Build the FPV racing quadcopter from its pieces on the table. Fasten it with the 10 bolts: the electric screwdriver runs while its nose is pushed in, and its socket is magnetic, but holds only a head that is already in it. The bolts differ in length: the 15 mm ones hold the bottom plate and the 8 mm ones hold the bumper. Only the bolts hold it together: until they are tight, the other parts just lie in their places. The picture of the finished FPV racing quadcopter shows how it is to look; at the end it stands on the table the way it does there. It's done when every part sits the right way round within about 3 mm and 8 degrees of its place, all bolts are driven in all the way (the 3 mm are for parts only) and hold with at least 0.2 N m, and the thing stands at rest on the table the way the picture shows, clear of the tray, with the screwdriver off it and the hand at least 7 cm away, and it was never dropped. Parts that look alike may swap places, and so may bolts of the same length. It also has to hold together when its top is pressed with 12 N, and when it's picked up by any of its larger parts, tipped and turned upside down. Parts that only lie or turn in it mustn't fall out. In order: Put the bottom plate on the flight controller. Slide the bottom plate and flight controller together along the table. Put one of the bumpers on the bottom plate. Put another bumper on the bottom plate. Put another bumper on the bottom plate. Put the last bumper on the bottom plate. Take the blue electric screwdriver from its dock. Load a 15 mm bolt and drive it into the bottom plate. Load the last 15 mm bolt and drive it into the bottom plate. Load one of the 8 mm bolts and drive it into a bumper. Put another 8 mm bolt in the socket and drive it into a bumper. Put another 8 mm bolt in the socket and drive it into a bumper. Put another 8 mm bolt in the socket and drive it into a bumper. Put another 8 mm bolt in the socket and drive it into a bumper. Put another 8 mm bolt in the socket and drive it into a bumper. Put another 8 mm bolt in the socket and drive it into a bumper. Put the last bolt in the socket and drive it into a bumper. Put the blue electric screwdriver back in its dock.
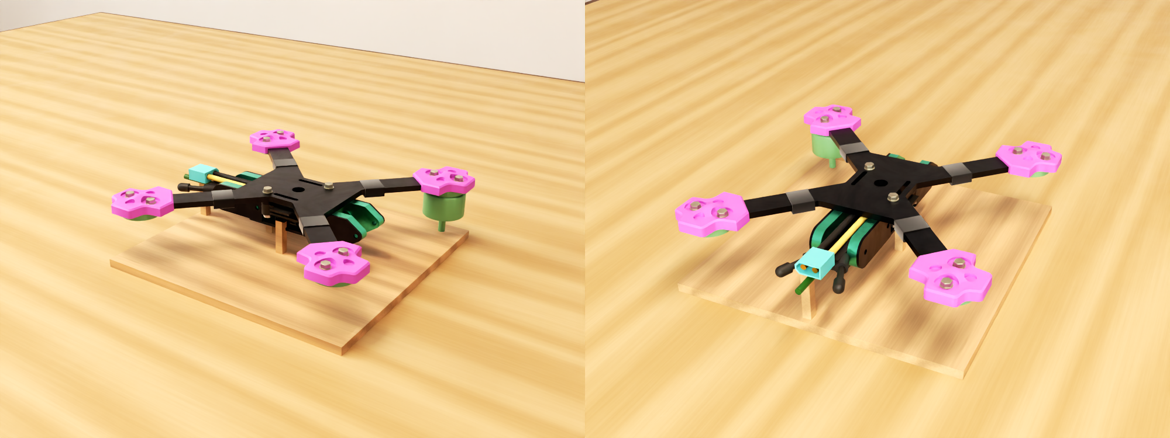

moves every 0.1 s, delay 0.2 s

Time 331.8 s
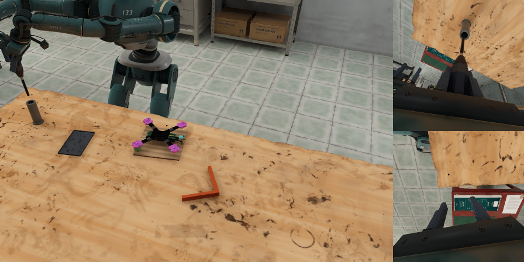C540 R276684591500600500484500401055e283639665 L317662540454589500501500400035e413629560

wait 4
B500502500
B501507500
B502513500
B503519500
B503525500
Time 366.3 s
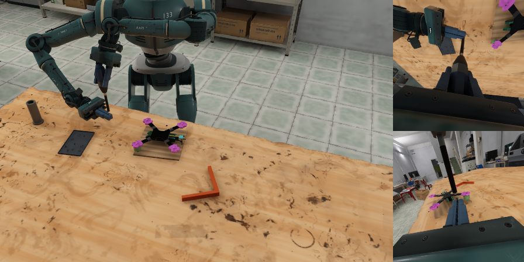C540 R411705518583503445445500417002e322661593 L408666515474589463583501444034e497623543

L500504501
L500503501
L500502500
L500502500
L500503500
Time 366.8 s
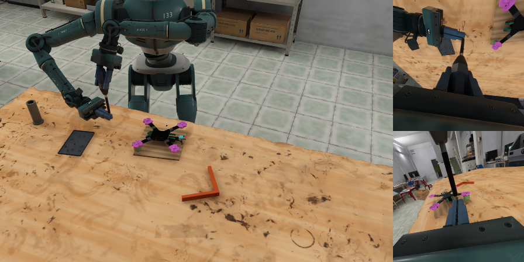C540 R411705518583503445445500417002e322661593 L408668514474589463583501444034e497624543

L500504501
R500499500 L500506501
R500498500499500499500 L501508500
L501507500
L501501500
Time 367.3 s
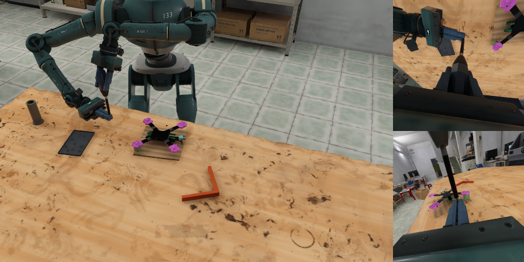C540 R411706518583504445445500417002e322661593 L408670514474589462583501444034e497625543

R501496500 L500496501
L500496501
L499497500
hold
hold
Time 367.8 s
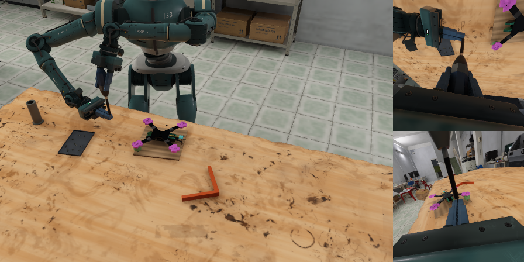C540 R411705518583503445445500416001e322661593 L409670514475589462583500445034e497625543

L500499501
hold
hold
hold
hold
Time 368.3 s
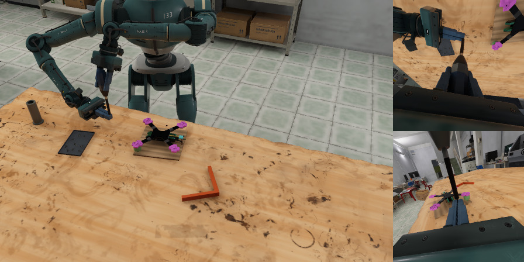C540 R411705518583502445445500417001e322661593 L408670514475589462583500444034e497625543

hold
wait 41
R500500500500500500514
R500500500500500500508
hold
hold
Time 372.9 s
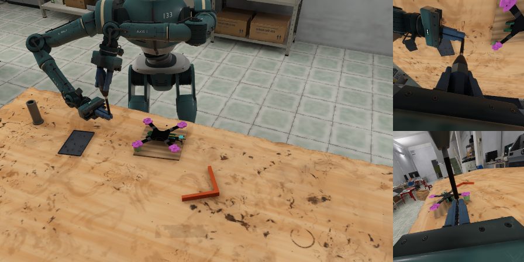C540 R411705518583502445445500417008e322661593 L408669514474589463583501444034e497625543

hold
R500500500
R498500501 L500494500
R495500503 L500486500
R488500507502500500500 L508485497
R482501510505501499500 L523493491e522495498
R480501508511502498500 L537500485
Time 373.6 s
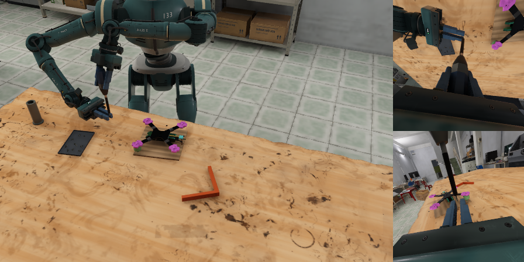C540 R410705518583502445445500417010e322661593 L408667514474589463583501445034e497624543

R484502502520503497500 L544506483
R487504496527504496500 L546508483499500500500
R490503492530506495500 L544507484
R492503491530507495500 L540506486e536505505
R493503493527507495500 L536505488
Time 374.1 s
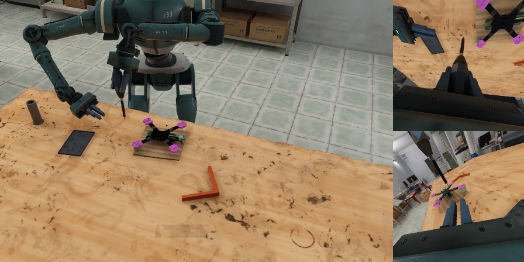C540 R400706520581518444441532426010e318652599 L430668506474589462583501444034e520626542

R493502493524507496500 L532504489
R494502494523507496500 L530504490
R494502494523508496500 L527505491
R494502495522509497500 L522506492
R494502495521509497500e501488492 L519507493e515502505
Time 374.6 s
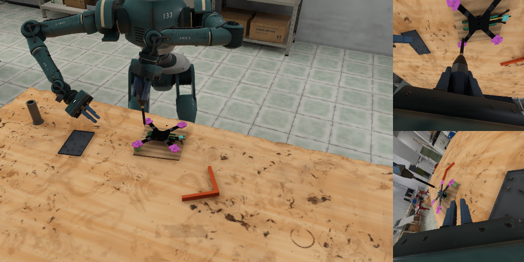C540 R396707516575538447437566458010e318648598 L449671499474589462583500444034e535630546

R494503494521511497500 L514508496
R494503494522512498500 L507510499
R493503494522513498500 L503512500
R492502494522515498500e505479484 L501508499
R491502494523517498500 L500505499e500503500
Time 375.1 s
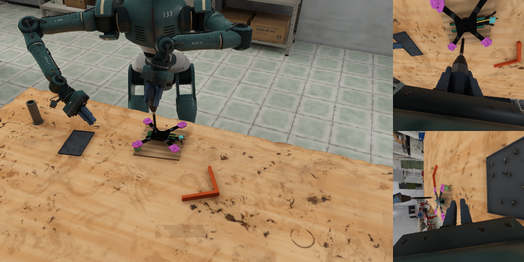C540 R394708512568554451436577496010e319642594 L457676497474589462583500444034e540632547

R491503493523518498500 L500502500
R490504492524520499500e508485484 L500502500
R491501492524522499500 L500498500499500500500e500499501
R490503493525525500500e508492484
R490504492526527500500e508497482
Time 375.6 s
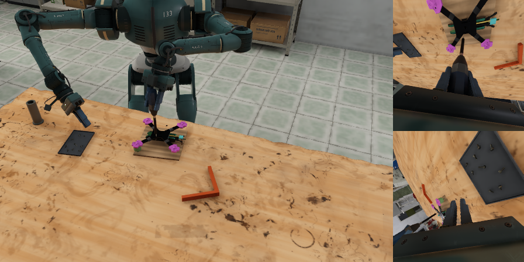C540 R389709508556571458446570547010e322632586 L457679496474589462583500445034e540634547

R490507493525528501500e508502482
R490507493524529502500e508507483
R490507493522531504500e508509483
R490508494519531505500e509509482
R491509494517532506500
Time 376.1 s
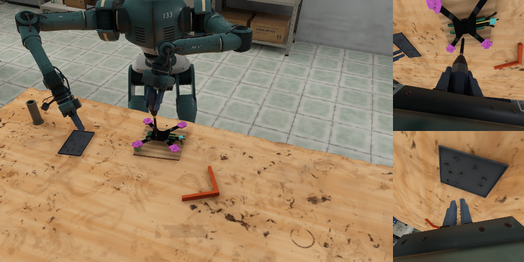C540 R383712504537589473482535592010e326631577 L457679496474588461583500445034e540633547

R491510494515534508500
R491509494514533509500e516502477
R491509495513533509500 Le500501500
R493513496511529508500
R495514496508523507500
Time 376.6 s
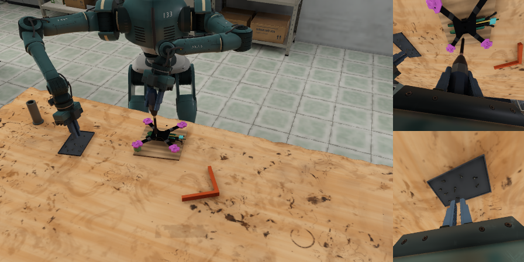C540 R377718500510599491545504589010e335634563 L457679496474588461583500445034e540633547

R497512498504513504500
R498512500
R499507500500500500500
hold
hold
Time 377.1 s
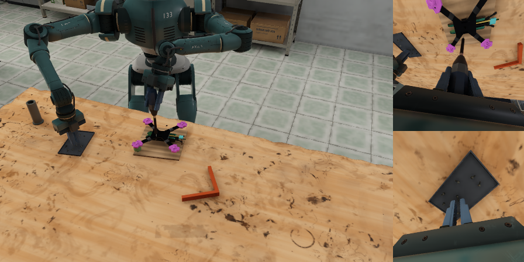C540 R375725499500600500568500573010e340637557 L457679496474588461583500445034e540633547

hold
hold
hold
hold
hold
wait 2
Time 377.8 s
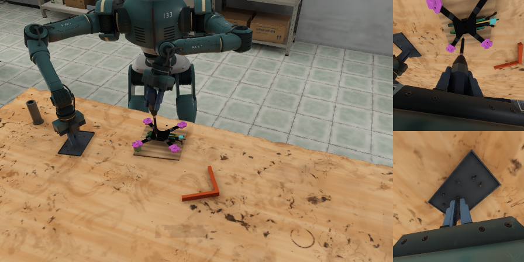C540 R375725499500600500568500574010e340637557 L457679496474588461583500445034e540633547

hold
hold
hold
hold
hold
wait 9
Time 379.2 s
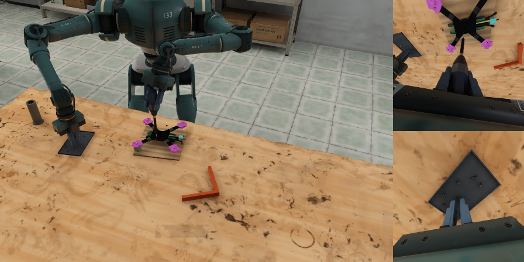C540 R375725499500600500568500574010e340637557 L457679496474588461583500445034e540633547

hold
hold
hold
hold
hold
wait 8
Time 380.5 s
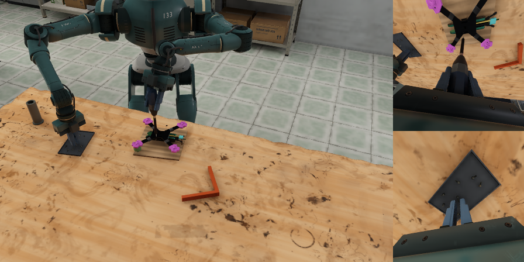C540 R375725499500600500568500574010e340637557 L457679496474588461583500445034e540633547

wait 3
L500499502
L499500504
L499500505
L499501506
L499500506
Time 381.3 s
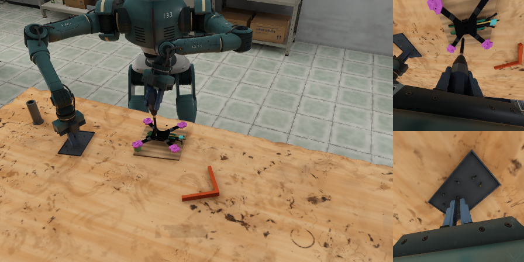C540 R375725499500600500568500574010e340637557 L456679498474588461583500445034e540633547

L499501504
L499501502
L499502501
L499502501
L500502501
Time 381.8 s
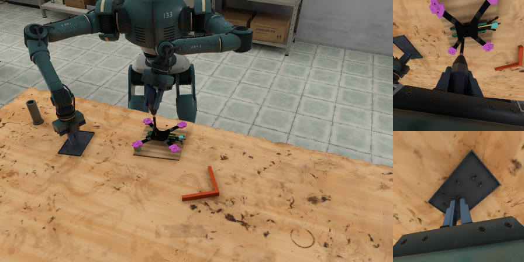C540 R375725499500600500568500574010e340637557 L456680499474588461583500445034e540634547

L500502500
L500502500
L500502500
L500501501
L500500501
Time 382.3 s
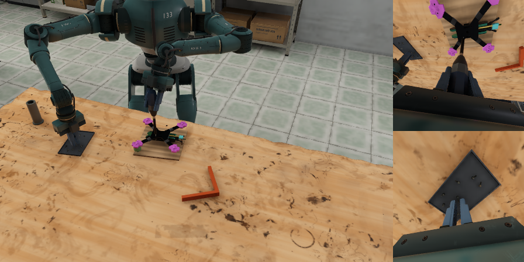C540 R375725499500600500568500574010e340637557 L456682499474588461583500445034e540635547

L500500500
hold
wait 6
L500500501
L500502501
L500504500
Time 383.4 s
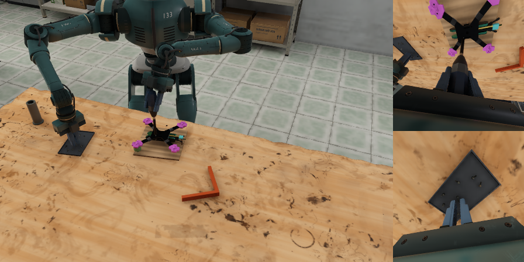C540 R375725499500600500568500574010e340637557 L456683500474588461583500445034e540635547

L500504500
L500505500
L500506500
hold
hold
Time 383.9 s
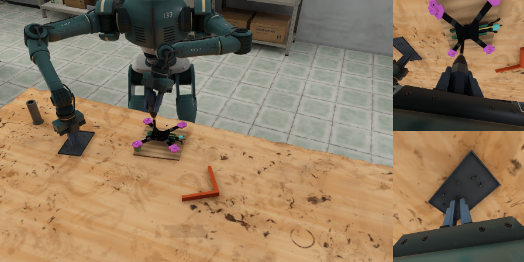C540 R375725499500600499568500574010e340637557 L456684500474588461583500445034e540636547

hold
hold
L501505500
hold
hold
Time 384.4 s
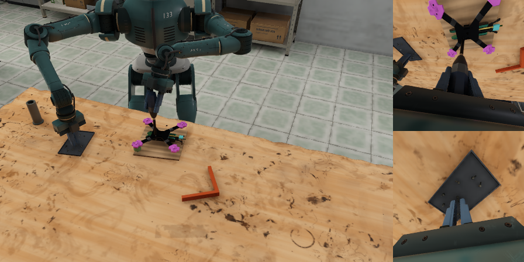C540 R375725499500600499568500574010e340637557 L456684500474588461583500444034e540636547

hold
L501505501
hold
hold
hold
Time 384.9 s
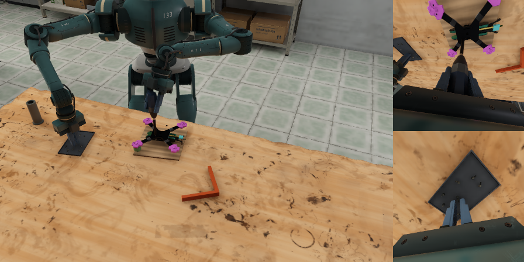C540 R375725499500600499568500574010e340637557 L456684500474588460583500444034e541636547

hold
L501506501
hold
L501505500
hold
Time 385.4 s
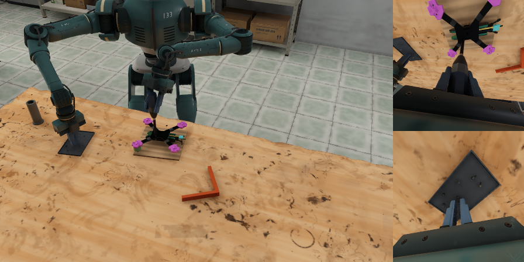C540 R375725499500600499568500574010e340637557 L456685500474588460583500444034e541636547

hold
hold
L500506501
hold
hold
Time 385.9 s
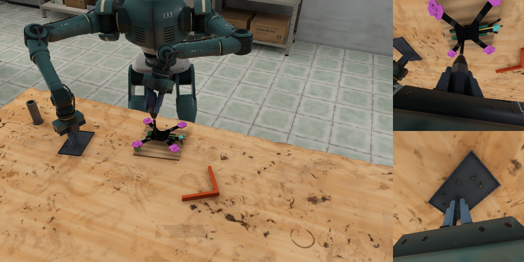C540 R375725499500600499568500574010e340637557 L456685500474588461583500444034e541637547

hold
hold
L501505500
hold
hold
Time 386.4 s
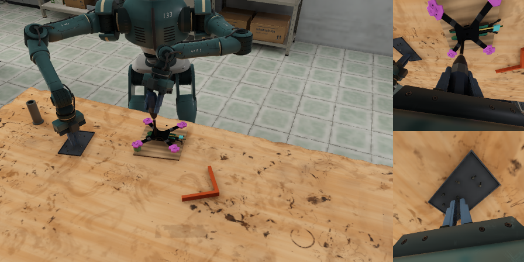C540 R375725499500600499568500574010e340637557 L456685500474588460583500444034e541637547

hold
hold
L501505501
L501506501
hold
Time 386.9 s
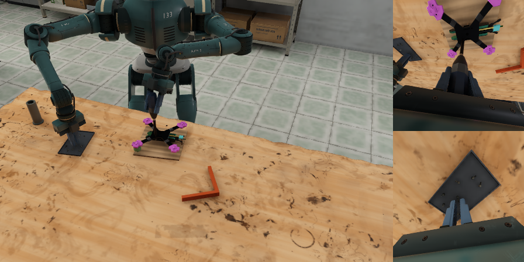C540 R375725499500600499568500574010e340637557 L456685500474588461583500444034e541637547

hold
hold
hold
hold
hold
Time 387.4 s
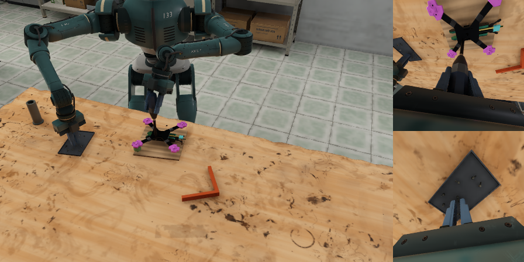C540 R375725499500600499568500574010e340637557 L456685500474588460583500444034e541637547

hold
hold
hold
L501505500
hold
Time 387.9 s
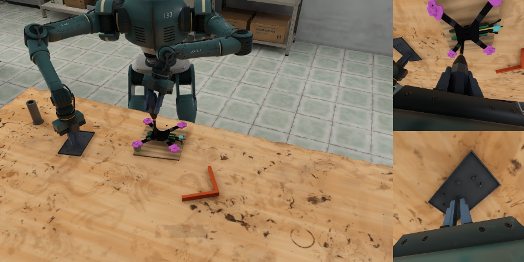C540 R375725499500600499568500574010e340637557 L456685500474588460583500444034e541637547

hold
L501505501
hold
L500506501
L500505501
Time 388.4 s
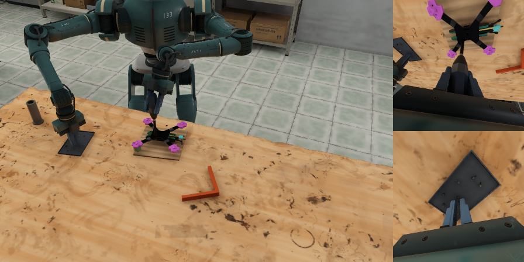C540 R375725499500600499568500574010e340637557 L456686500474588460584500445034e541637547

hold
hold
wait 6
Le474617507
Re501497499
hold
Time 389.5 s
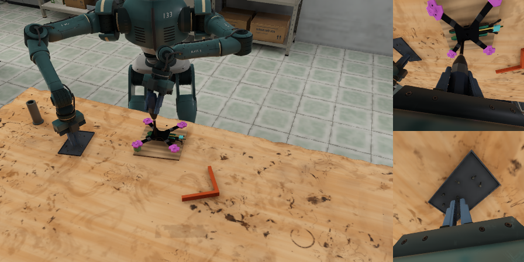C540 R375725499500600499568500574010e340638558 L455685500474588460583498444034e539646546

L507508499
hold
hold
hold
R500500500
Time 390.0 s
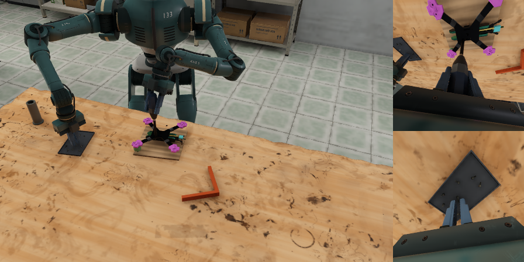C540 R375725499500600499568500574010e341636557 L456686500474588460584500445034e535665549

hold
hold
hold
hold
hold
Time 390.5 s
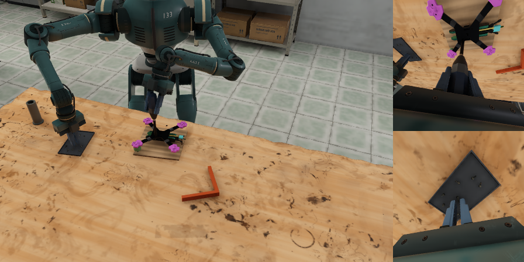C540 R375725499500600499568500574010e341636557 L456686500474588461583500444034e535665549

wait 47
R501503499
R501505499
R501506499
R501505500
R500505500
R500505500
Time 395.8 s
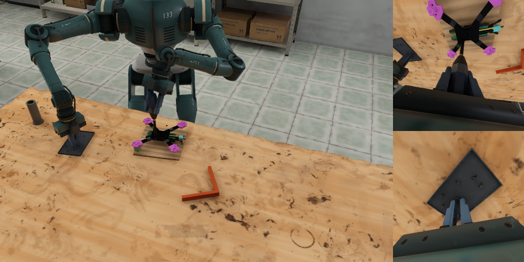C540 R375727499500600499568500574010e341637557 L456686500474588461583500444034e535665549

hold
hold
R500501499501500500490
hold
R500501500
hold
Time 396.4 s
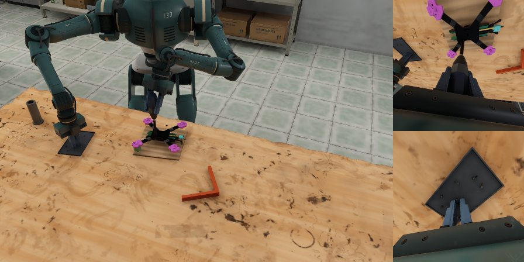C540 R375728499500600500568500574003e342638556 L456686500474588460583500444034e535665549

hold
hold
hold
hold
hold
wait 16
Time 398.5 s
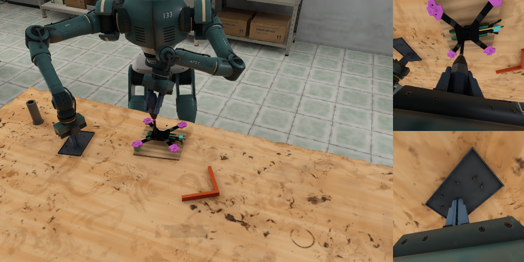C540 R375728499500600500568500574002e342638556 L456686500474588460583500444034e535665549

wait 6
R500496500 L501504500
R501490500500500499500 L500503500
R507486497497492497500 L500502500
R515485496493482495500 L498500501500500498500
R522487495490475493500 L492501505496500493500
R526489495488470491500 L484503510491500486500
R528491495486467491500 L480505512489500482500
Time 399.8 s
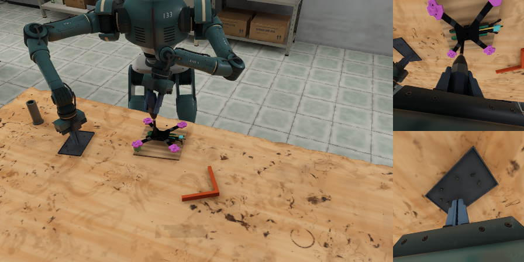C540 R378723498504600496558501582002e340636558 L455685500475588460583499444034e534664548

R528492494485466492500e494503507 L481506513489500483500
R529491494483467493500 L484505511491500486500
R529490494481468494500 L488503509493500489500
R529490494480469495500 L493497505
R531490494479469495500 L497490502501501500500
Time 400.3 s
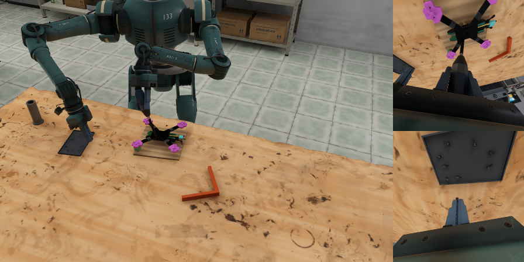C540 R396716495530592476496526597002e335638563 L446687506502582443577462449034e516659542

R530490495477470497500 L500479497505500507500
R529490495475471498500e499507501 L502468494508500513500e512488500
R524490498474473498500 L503462493510500515500e516480500
R518492503472474499500 L502462494511500515500
R506495511470476501500 L496467497510500514500
